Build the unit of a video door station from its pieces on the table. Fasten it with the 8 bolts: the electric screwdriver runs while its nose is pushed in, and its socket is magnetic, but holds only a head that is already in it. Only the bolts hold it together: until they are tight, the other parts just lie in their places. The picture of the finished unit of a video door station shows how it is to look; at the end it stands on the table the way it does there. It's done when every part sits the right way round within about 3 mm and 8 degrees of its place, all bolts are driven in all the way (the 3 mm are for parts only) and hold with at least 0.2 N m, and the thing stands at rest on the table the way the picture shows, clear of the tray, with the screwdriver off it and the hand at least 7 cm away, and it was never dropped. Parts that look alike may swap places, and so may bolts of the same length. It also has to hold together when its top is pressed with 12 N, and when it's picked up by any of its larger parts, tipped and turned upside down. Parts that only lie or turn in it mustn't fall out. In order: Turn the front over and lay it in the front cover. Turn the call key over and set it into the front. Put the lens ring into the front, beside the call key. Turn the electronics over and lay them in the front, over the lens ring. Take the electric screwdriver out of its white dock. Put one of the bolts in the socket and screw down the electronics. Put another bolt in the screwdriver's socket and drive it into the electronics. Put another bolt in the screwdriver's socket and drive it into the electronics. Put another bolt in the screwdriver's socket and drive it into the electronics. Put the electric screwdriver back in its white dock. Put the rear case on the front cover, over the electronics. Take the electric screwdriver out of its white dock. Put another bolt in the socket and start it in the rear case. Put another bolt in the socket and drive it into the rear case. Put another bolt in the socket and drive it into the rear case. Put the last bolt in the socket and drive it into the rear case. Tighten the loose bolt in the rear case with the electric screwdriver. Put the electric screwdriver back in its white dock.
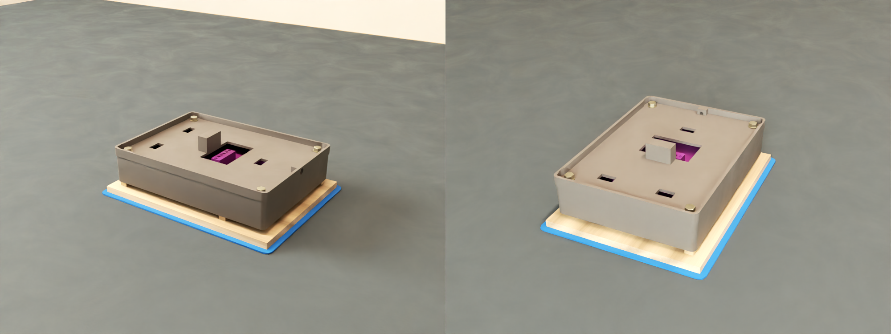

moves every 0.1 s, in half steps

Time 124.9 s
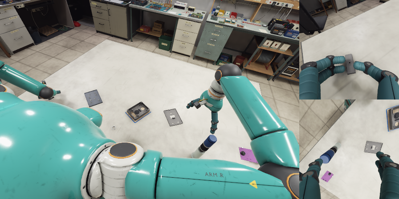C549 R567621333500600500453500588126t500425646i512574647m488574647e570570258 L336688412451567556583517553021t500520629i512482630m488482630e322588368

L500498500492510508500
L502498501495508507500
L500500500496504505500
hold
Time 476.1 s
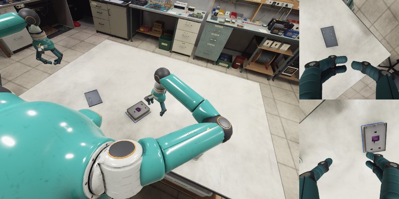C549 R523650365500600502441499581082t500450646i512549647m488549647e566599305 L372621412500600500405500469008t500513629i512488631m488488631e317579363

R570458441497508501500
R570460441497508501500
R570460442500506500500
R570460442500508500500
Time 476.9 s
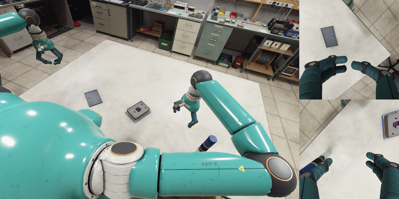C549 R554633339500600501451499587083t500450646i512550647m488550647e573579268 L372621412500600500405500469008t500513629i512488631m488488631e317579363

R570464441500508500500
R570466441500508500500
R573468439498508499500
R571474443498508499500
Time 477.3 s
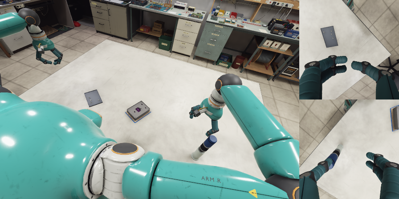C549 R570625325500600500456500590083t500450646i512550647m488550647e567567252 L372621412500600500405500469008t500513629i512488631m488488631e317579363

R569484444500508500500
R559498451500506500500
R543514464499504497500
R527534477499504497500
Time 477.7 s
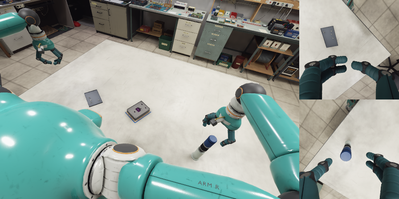C549 R581626316500600500460500592083t500450646i512550647m488550647e562559245 L372621411500600500405500469008t500513629i512488631m488488631e317579363

R515548489
R505558498
R500564500
R498562499
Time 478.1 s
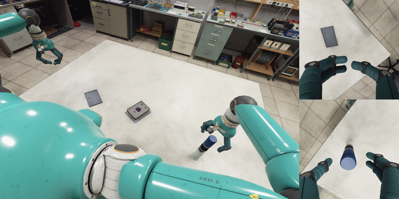C549 R582639315500600500461500592083t500450646i512550647m488550647e563561245 L372621412500600500405500469008t500513629i512488631m488488631e317579363

R497556501
R498542499
R500528500
R500516500
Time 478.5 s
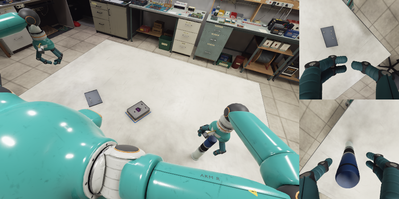C549 R582648315500600500461500592083t500450646i512550647m488550647e564563247 L372621412500600500405500469008t500513629i512488631m488488631e317579363

hold
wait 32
Rt500504500i500496500m500496500
R500506500502500501500t500505500i500495500m500495500
R500512500t500509500i500491500m500491500
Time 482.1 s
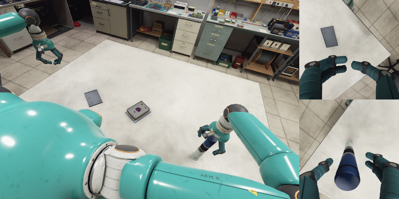C549 R582648315500600501461499592077t500452646i512547647m488547647e565563247 L372621412500600500405500469008t500513629i512488631m488488631e317579363

R501520498504500502500t500509500i500488500m500488500
R501528498506500502500t500507500i500488500m500488500
R502530496506500502500t500507500i500494500m500494500
R501528498506500502500i500495500m500495500
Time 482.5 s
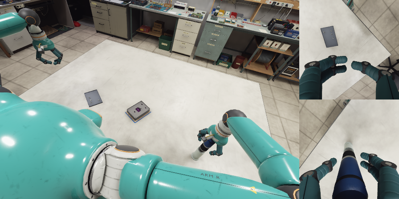C549 R582654315499600504461496592056t500462646i512535647m488535647e565564247 L372621412500600500405500469008t500513629i512488631m488488631e317579363

R502520501t500505500i500495500m500495500
R500512500t500505500
R501508498t500509498i500494499m500494499
Rt500518495i500487497m500487497
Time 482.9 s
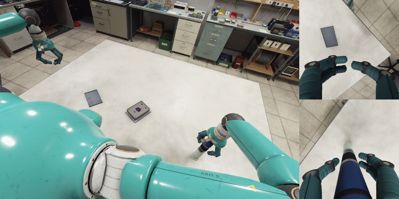C549 R582657315498600505461494592044t500469645i512530647m488530646e565565247 L372621412500600500405500469008t500513629i512488631m488488631e317579363

R500502500t500501500i500501500m500500501
Rt500497502i500502501m500502501
Ri500503501m500503501
Rt500501501i500497501m500498500
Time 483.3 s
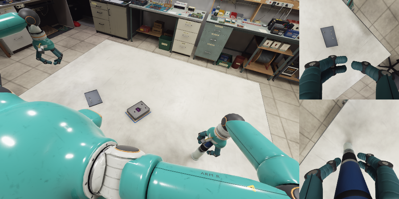C549 R582657315498600505461494592039t500471646i512528646m488528647e565565247 L372621412500600500405500469008t500513629i512488631m488488631e317579363

Rt500506498i500496499m500495499
Rt500515495i500490497m500488497
Rt500520493i500486496m500485496
Rt500521493i500486496m500485496
Rt500531485i500478492m500476491
hold
Rt500531484i500477491m500475490
hold
Rt500531485
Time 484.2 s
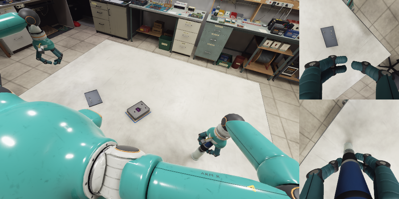C549 R582657315498600505461495592027t500477644i512521646m488521646e565565247 L372621412500600500405500469008t500513629i512488631m488488631e317579363

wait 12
Ri500477492
hold
hold
R500496500 L504506500500504500500m500501500
R500488500 L514516497500512500500
R502472501i500477491 L524534495500526500500t500499500i500501500
R502456501 L537552489500542500500
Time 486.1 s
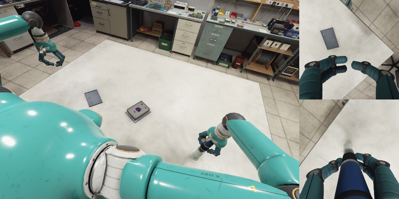C549 R582655315498600505461494592027t500477644i512521646m488522646e565564247 L375625411500600500402500479008t500513629i512488631m488488631e318581364

R500444500 L548568488500554500500t500499499i500502499m500501499
R500436500 L557578487500560500500t500499500i500501500m500501500
R500432500e489486485 L562584487500566500500
R500434500 L563584485500568500500
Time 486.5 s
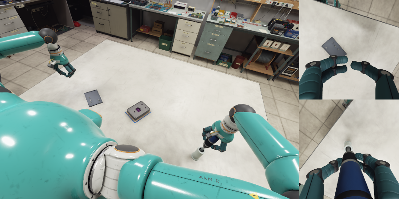C549 R582642315498600505461494592027t500477644i512521646m488522646e562560244 L387641408499600500403500523005t500512629i512490631m488489631e323594371

R493438506 L563580485500566500500
R484446513501498503500 L561582484501566498500
R469456526502496505500 L563582485501566498500
R453466541501494507500 L560582486500566500500
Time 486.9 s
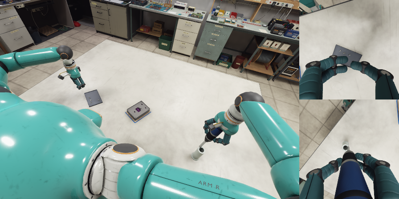C549 R579630318497600506460493591027t500477644i512521646m488522646e561559243 L400659405500600500426500568005t500512629i512490631m488489631e331607377

R436478554503492508500 L557578489500560500500
R428484563505492509500 L550576490501552498500
R423486565504492510500 L536564491501538498500
R422486567504492510500 L522554494500524500500
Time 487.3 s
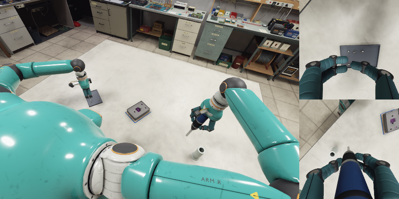C549 R563627331490599508455488589027t500477644i512521646m488522646e567566251 L411675403500600499458500591005t500512629i512490631m488489631e340618380

R422488567505492509500 L512540498502512501500
R419488568505492509500 L504526500
R420486566504492510500 L500514500
R420488566504490510500e512536581 L498506499
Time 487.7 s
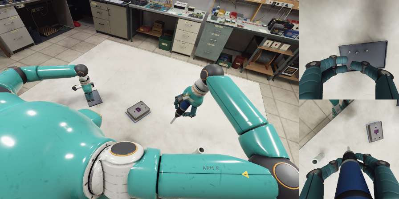C549 R546624346482598511451482585027t500477644i512521646m488522646e572577267 L413682403499600500463500593005t500512629i512490631m488489631e342621379

R420490566507490509500
R420490566507492509500
R423484565507492509500
R423488565505492509500
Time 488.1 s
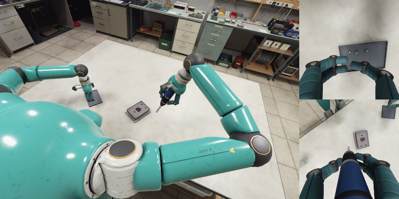C549 R528622360475596513447475581027t500477644i512521646m488522646e572583286 L413682403500600500463499593005t500512629i512490631m488489631e342621380

R425488566505492509500
R422488567507492509500
R420488566507492509500e469510578
R421486564507492509500
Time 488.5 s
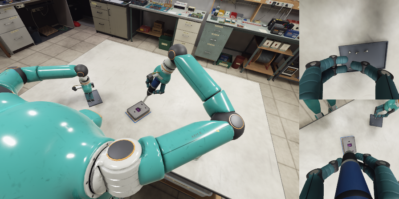C549 R511620375468594515444468576027t500477644i512521646m488522646e567587305 L412682403499600500463500593005t500512629i512490631m488489631e342621380

R421484564509492510500
R423492565507492509500
R425490560508494508500
R431488551507496505500
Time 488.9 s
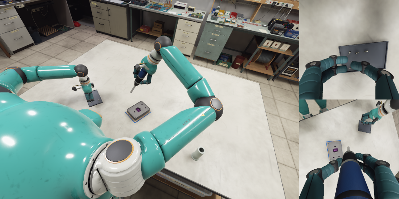C549 R494618389461590518442461571027t500477644i512521646m488522646e557589321 L412682403499600500463500593005t500512629i512490631m488489631e342621380

R441490538505496504500
R453492528
R464494518e477492523
R476496510
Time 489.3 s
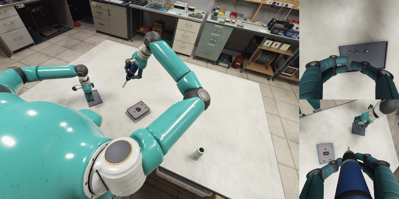C549 R483617396459589518441459570027t500477644i512521646m488522646e550589329 L412682403499600500463500593005t500512629i512490631m488489631e342621380

R488498504
hold
R500496500
hold
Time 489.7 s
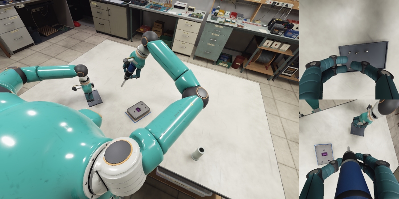C549 R481617397459589519441458569027t500477644i512521646m488522646e549588330 L412682403499600500463500593005t500512629i512490631m488489631e342621379

hold
hold
hold
hold
hold
hold
hold
hold
hold
R500498500
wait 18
L500506500
L501516498
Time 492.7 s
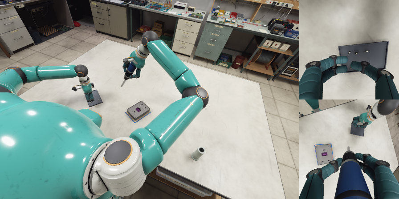C549 R481616397459589519441458569027t500477644i512521646m488522646e549588330 L412683403499600500463500593005t500512629i512490631m488489631e342621379

L503530499
Ri500476490 L502542501
L502542501
L500536500
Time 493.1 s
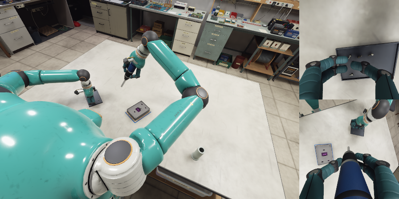C549 R481617397459589519441458569027t500477644i512521646m488521646e549589330 L413691403500600500463500593005t500512629i512490631m488489631e343625378

L501524498
L500512500501500498500
L500504500
hold
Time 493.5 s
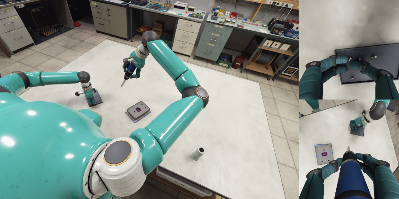C549 R481616397459589519441458569027t500477644i512521646m488521646e549588330 L413693403500600500463500593005t500512629i512490631m488490630e343626378

Lt500499500i500502499m500501500
Lt500496500i500505499m500504500
Lt500495500i500505500
Li500505500m500504501
Lt500500499i500501500m500500501
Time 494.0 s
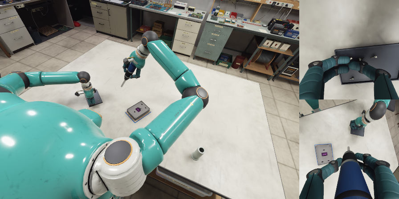C549 R481617397459589519441458569027t500477644i512521646m488521646e549589330 L413694403501600500463500593000t500507629i512494631m488494630e343626378

Lt500498499i500502499m500501500
Lt500496498i500503498m500503498
Lt500495498i500504498
Lt500497498
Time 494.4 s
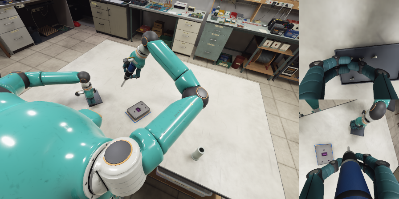C549 R481617397459589519441458569027t500477644i512521646m488521646e549589330 L413694403500600500463500593000t500505628i512496630m488495629e343626378

Lm500503499
Lt500498499i500503499
L500498500
L500494500
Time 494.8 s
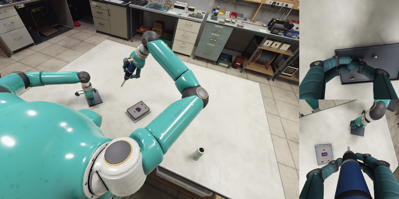C549 R481616397459589519441458569027t500477644i512521646m488521646e549589330 L413694403500600500463500593000t500505628i512496630m488496629e343626378

L500482500t500497499i500503499
L500468500
L500464500t500497498
L498470499t500497498m500503499
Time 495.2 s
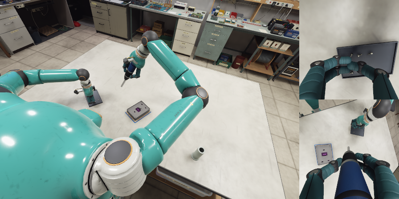C549 R481616397459589519441458569027t500477644i512521646m488521646e549588330 L413688403500600500463500593000t500505628i512497630m488496630e342624379

L498484499
L500494500
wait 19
Rt500530486
hold
hold
hold
hold
hold
hold
hold
hold
hold
hold
hold
hold
hold
L500498500t500498499m500502499
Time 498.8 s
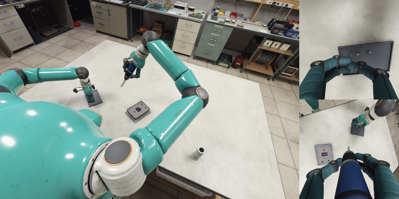C549 R481616397459589519441458569027t500477644i512521646m488521646e549588330 L413686402500600500463500593000t500505628i512497630m488497630e342623379

L497494501500504500500t500501500i500499500m500499500
L497488501500508500500t500505501i500495501m500495501
L497488501500508500500t500506501i500493501m500493501
L497488501500508500500t500505501
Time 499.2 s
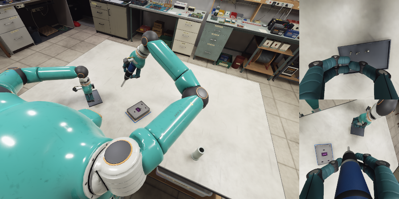C549 R481616397459589519441458569027t500477644i512521646m488521646e549588330 L413684403500600500467500594000t500509629i512493631m488493631e342622379

L497488501500508500500m500497500
L497490501500506500500
hold
hold
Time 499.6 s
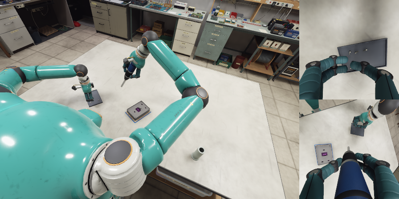C549 R481616397459589519441458569027t500477644i512521646m488521646e549588330 L412682403500600500470500596004t500511630i512490631m488490631e341620379

hold
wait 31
L500504500
L500512500499502502500
L499526502
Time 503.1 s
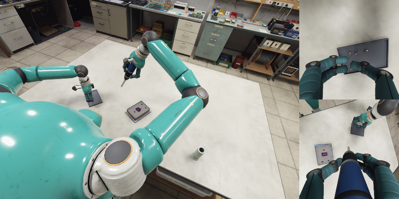C549 R481616397459589519441458569027t500477644i512521646m488521646e549588330 L412684403499600500471500596004t500511630i512490631m488490631e341621379

L500538504500502500500
L498542504
L499538502
L499528502
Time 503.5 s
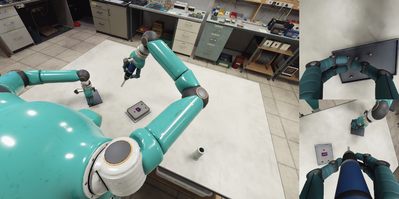C549 R481616397459589519441458569027t500477644i512521646m488521646e549588330 L412693404500600500472500596004t500511630i512490631m488490631e342625378

Ri500476489 L500514500
L500506500
hold
hold
Ri500476490 Lt500496500i500504500m500504500
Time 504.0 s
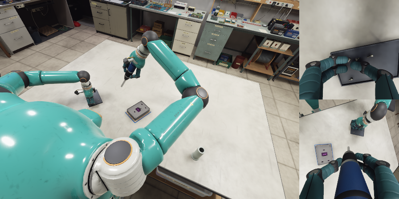C549 R481616397459589519441458569027t500477644i512521645m488521646e549588330 L412694404500600500472500596004t500511629i512490631m488490630e343625378

Lt500495500i500505500m500505500
Lt500495500i500505500
Lt500500499i500501500m500501500
Lt500498499i500502499m500502499
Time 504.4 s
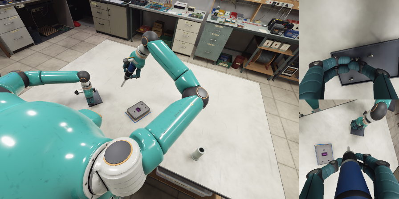C549 R481617397459589519441458569027t500477644i512521645m488521646e549589330 L412694404500600500472500596000t500506629i512494630m488494630e343625378

Lt500496497i500503498m500503498
Lm500504498
L500496500t500498499m500502499
L500490500i500501500m500501500
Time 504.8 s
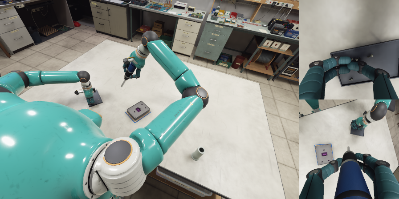C549 R481617397459589519441458569027t500477644i512521645m488521646e549589330 L412694404500600500472500596000t500505628i512495629m488496629e343625378

L500476500
L500464500
L500464500
L498474499
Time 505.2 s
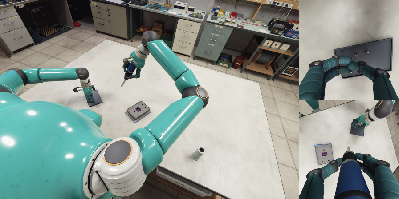C549 R481616397459589519441458569027t500477644i512521645m488521646e549588330 L412687404500600500472500596000t500505628i512495630m488495630e342622379

L498486499
hold
hold
hold
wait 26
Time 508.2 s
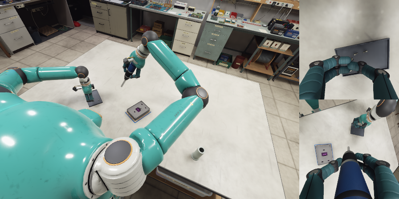C549 R481616397459589519441458569027t500477644i512521645m488521646e549588330 L412686404500600500472500596000t500505628i512495630m488495630e342622379

L501496498
L501488498
L502480501499496497500
L506474500498488495500
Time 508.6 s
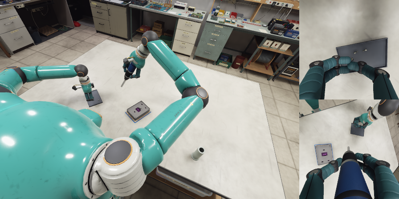C549 R481616397459589519441458569027t500477644i512521645m488521646e549588330 L412682404501600499470501595000t500505628i512495630m488495630e341621379

L511472500496476494500
L515470500493460491500
L522472500488448486500
L524478499485440483500
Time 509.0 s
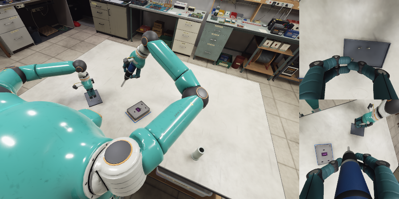C549 R481616397459589519441458569027t500477644i512521645m488521646e549588330 L416676404510599495441510580000t500505628i512496630m488495630e341620379

L526482500483436484500
L526482500480436485500
L529482499478436484500
L529482499476436486500
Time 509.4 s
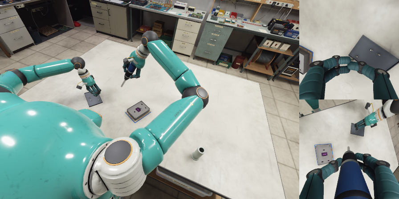C549 R481616397459589519441458569027t500477644i512521645m488521646e549589330 L423672404526596489413528541000t500505628i512495630m488495630e341623378

L528482501473438487500
L526482500472438488500
L528482501470438489500
L528482501465440490500
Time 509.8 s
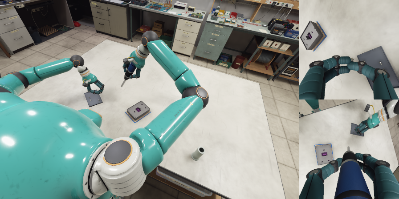C549 R481616397459589519441458569027t500477644i512521645m488521646e549588330 L429668404540590483409539490000t500505628i512495630m488495630e341626377

L527482498463442491500
L527482498462444493500
L529480499459444494500
L529482499457446493500
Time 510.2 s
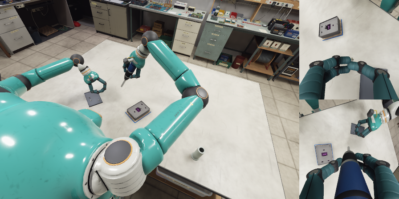C549 R481616397459589519441458569027t500477644i512521645m488521646e549588330 L436664403554581478425533442000t500505628i512496630m488495630e343630376

L527482498455448494500
L527482498452448495500
L529482499451450497500
L528484501449454498500
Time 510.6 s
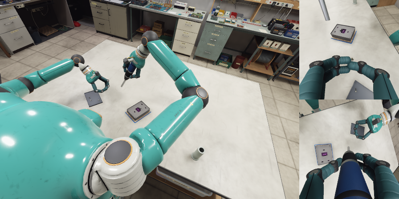C549 R481616397459589519441458569027t500477644i512521645m488521646e549588330 L442660403565571473454508411000t500505628i512496630m488495630e345633375

L528482501447456497500
L528482501446456499500
L527482498444458500500
L527482498442460499500
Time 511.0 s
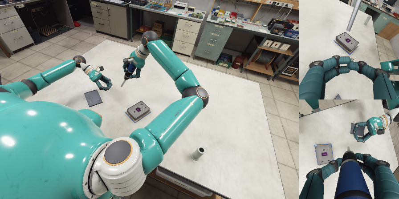C549 R481616397459589519441458569027t500477644i512521645m488521646e549588330 L448655403575558468485468406000t500505628i512496630m488495630e348636374

L528484501444464500500
L530486500445468501500
L532490496452474501500
L534494492461480499500
